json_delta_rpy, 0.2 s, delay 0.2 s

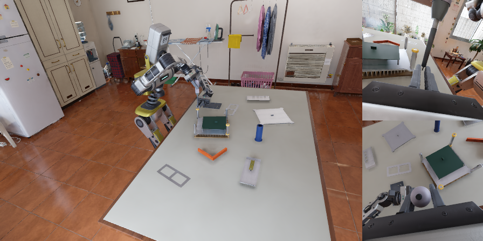R 338 104 262, 57 5 -82, 8 -100 0, 35. L 329 114 87, 0 -100 -9, -100 0 0, 11. Base. Camera 1033 -1212 873, -48 71 -52, 86 51 -9

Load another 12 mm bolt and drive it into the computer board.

{"right": {"position": {"x": -0.4, "y": -0.9, "z": 3.9}, "grip": 0.13}, "left": {"position": {"x": -0.3, "y": 9.3, "z": -1.0}}}
